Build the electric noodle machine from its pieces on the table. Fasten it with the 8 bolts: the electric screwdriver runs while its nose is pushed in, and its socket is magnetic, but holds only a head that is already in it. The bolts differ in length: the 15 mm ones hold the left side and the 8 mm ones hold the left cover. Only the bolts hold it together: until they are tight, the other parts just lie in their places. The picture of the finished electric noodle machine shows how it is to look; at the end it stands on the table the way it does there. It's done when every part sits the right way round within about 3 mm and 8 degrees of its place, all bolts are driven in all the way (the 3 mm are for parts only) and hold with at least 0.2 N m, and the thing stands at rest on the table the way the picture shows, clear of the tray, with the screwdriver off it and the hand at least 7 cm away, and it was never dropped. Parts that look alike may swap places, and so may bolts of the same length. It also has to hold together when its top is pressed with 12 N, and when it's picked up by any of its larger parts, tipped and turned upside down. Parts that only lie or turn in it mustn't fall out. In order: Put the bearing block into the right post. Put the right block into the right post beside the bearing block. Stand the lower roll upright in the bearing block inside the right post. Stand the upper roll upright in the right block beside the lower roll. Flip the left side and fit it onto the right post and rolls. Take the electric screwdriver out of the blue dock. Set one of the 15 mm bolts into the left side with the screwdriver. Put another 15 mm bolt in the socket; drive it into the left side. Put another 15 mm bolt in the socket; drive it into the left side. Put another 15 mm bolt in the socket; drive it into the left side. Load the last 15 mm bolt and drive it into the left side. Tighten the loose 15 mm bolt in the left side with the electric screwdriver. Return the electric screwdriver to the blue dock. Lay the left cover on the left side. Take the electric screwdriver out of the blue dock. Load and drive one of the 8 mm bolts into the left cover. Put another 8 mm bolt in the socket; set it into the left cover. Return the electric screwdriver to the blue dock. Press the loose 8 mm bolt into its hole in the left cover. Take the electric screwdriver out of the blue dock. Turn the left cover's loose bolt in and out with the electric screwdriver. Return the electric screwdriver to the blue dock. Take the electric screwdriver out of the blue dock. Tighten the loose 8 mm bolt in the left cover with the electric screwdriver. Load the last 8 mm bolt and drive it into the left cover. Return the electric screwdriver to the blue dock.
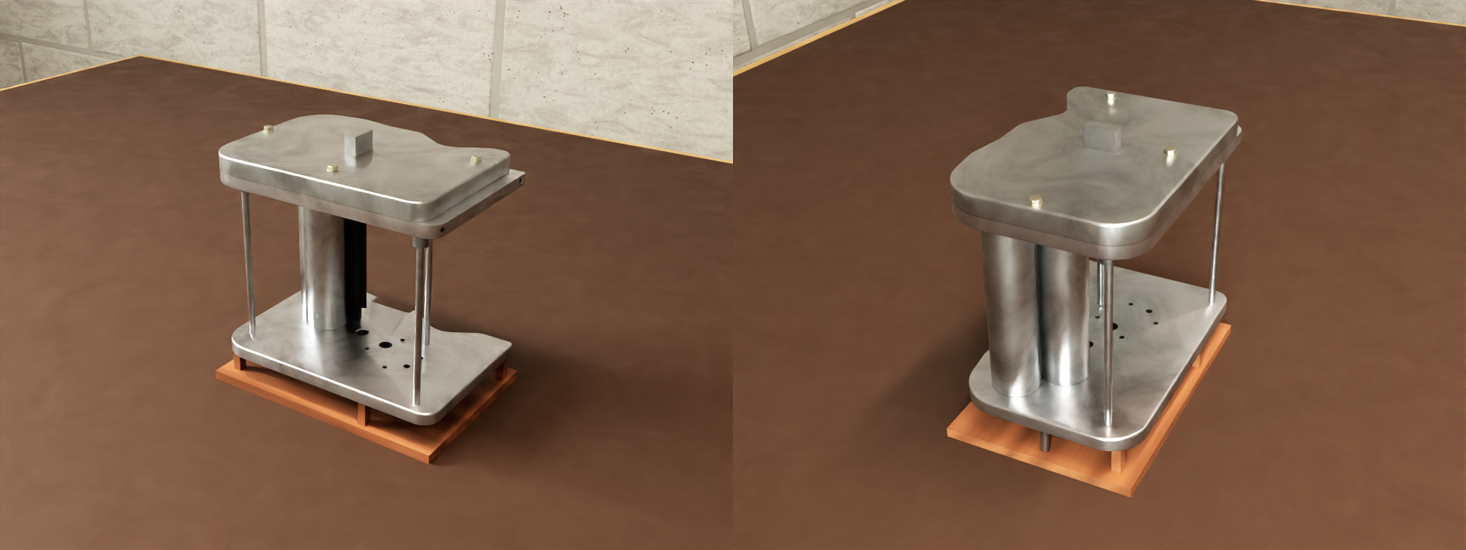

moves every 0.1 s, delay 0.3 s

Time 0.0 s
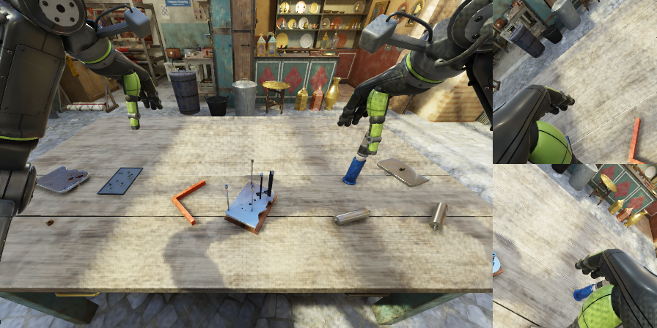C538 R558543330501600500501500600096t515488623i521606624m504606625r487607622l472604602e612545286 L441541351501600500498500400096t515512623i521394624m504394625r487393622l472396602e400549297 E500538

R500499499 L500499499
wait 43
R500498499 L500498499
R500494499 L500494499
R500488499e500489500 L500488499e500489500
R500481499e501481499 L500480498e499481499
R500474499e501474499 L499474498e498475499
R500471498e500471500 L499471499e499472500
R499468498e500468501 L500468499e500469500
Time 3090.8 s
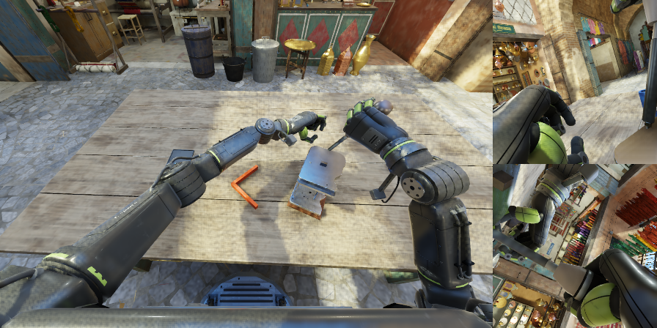C550 R573567348538505592409485539000t515542623i521549624m506544622r488547622l472548609e597617245 L564604371575566504444566451007t518469606i518437608m506457574r491460566l479461560e460585306 E500550

Rl499500500
hold
hold
hold
Rl501500500
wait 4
Rl499500500
hold
hold
hold
Rl501500500
hold
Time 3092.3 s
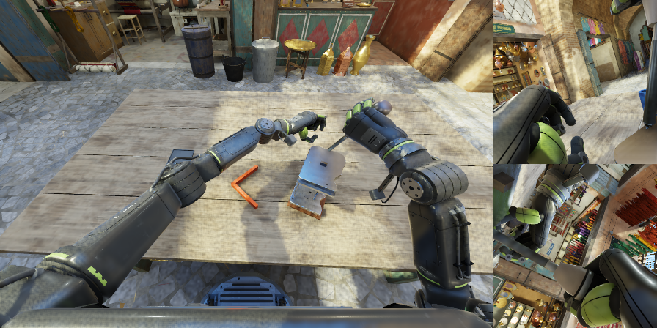C550 R573568348538506592409485539000t515542623i521549624m506544622r488547622l472548609e597617245 L564604371575566504444566451007t518469606i518437608m506457574r491460566l479461560e460585306 E500550

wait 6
Rl499500500
hold
hold
Rl501500500
hold
hold
hold
Rl499500500
hold
hold
hold
Rl501500500
hold
hold
hold
hold
hold
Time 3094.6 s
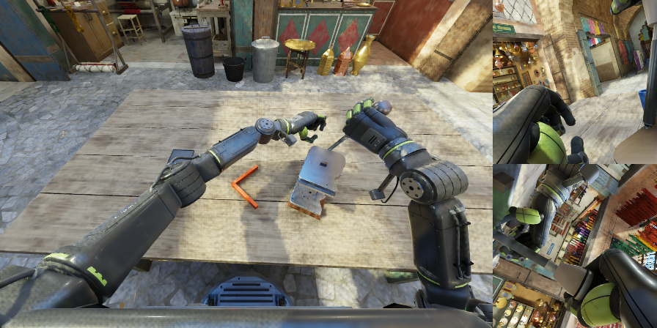C550 R573568348538506592409485539000t515542623i521549624m506544622r488547622l471549609e597617245 L564604371575566504444566451007t518469606i518437608m506457574r491460566l479461560e460585306 E500550

hold
Rl499500500
hold
hold
hold
Rl501500500
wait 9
Rl499500500
hold
hold
Rl501500500
hold
hold
hold
Rl499500500
hold
hold
hold
Rl501500500
hold
hold
hold
hold
hold
hold
hold
hold
Rl499500500
hold
hold
hold
Rl501500500
hold
hold
hold
hold
hold
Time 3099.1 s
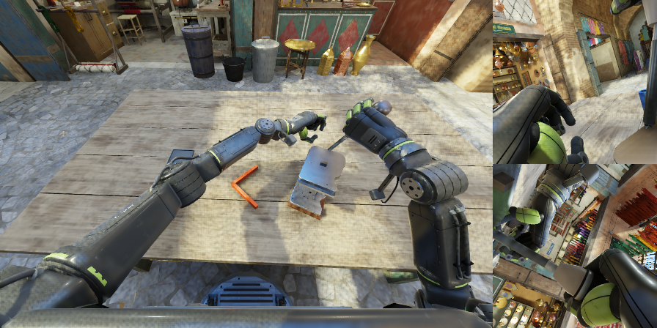C550 R573568348538506592409485539000t515542623i521549624m506544622r488547622l471549609e597617245 L564604371575566504444566451007t518469606i518437608m506457574r491460566l479461560e460585306 E500550

hold
hold
hold
hold
hold
Rl499500500
hold
hold
Rl501500500
hold
hold
hold
Rl499500500
hold
hold
hold
Rl501500500
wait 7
R499498498
R499497498500499499500l499500500
R497497499501494497500
R496497500501489496500
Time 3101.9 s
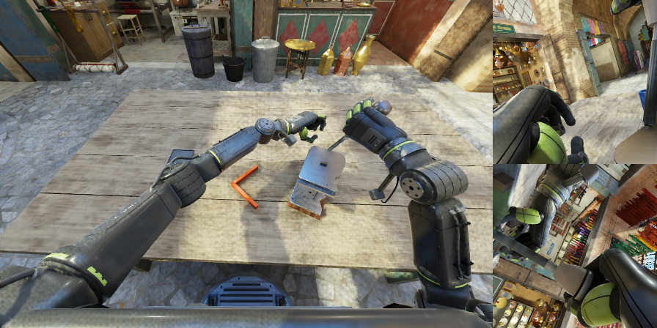C550 R573568348538506592409485539000t515542623i521549624m506544622r488547622l472549609e597617245 L564604371575566504444566451007t518469606i518437608m506457574r491460566l479461560e460585306 E500550

R496497500501487496500l501500500
R496497500502488496500
R497497500501493497500
hold
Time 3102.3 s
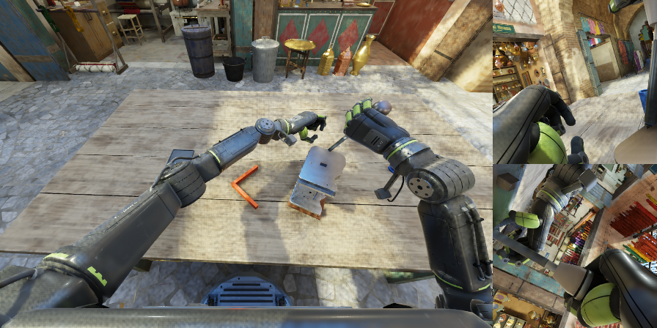C550 R571567348528503596405489528000t515542623i521549624m506544622r488547622l471549609e603612242 L564604371575566504444566451007t518469606i518437608m506457574r491460566l479461560e461585306 E500550

R498498499l499500500
hold
hold
hold
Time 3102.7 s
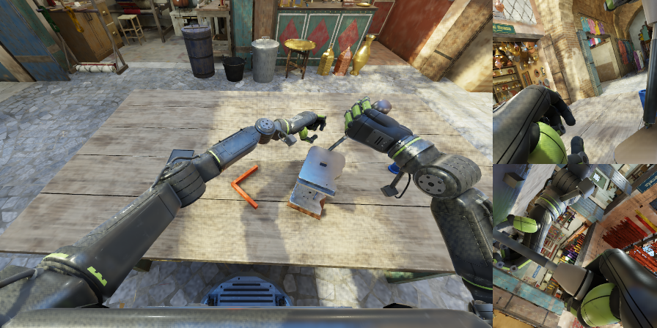C550 R570567349520501598402492520000t515542623i521549624m506544622r488547622l472549609e611605240 L564604371575566504444566451007t518469606i518437608m506457574r491460566l479461560e460585306 E500550

Rl501500500
hold
Rt502525488
hold
hold
hold
hold
hold
hold
Rl499500500
Rt503525488
hold
hold
Rl501500500
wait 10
Rl499500500
hold
hold
Rl501500500
Rl501499500
hold
hold
hold
hold
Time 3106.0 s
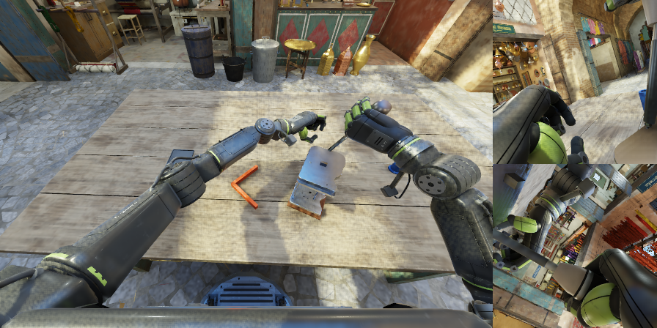C550 R570567349520501598402492520000t515542623i521549624m506544622r488547622l472549609e611605240 L564604371575566504444566451007t518469606i518437608m506457574r491460566l479461560e460585306 E500550

hold
hold
hold
hold
hold
hold
Rl499500500
hold
hold
Rl501500500
hold
Rl501499500
hold
hold
hold
hold
hold
hold
hold
hold
hold
hold
hold
hold
hold
hold
hold
hold
hold
hold
hold
hold
hold
hold
hold
Rl499500500
hold
hold
Rl501500500
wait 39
Rt503524489
Rl500499499
hold
hold
hold
R498498499l500500501
R497498499
R497498499
R497498499
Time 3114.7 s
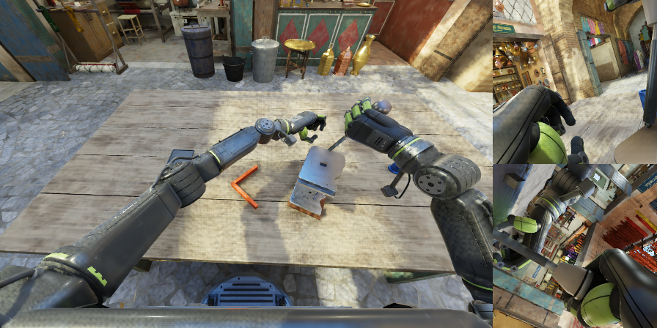C550 R570567349520501598402492520000t515542623i521549624m506544622r488547622l472548608e611605240 L564604371575566504444566451007t518469606i518437608m506457574r491460566l479461560e460585306 E500550

hold
hold
hold
hold
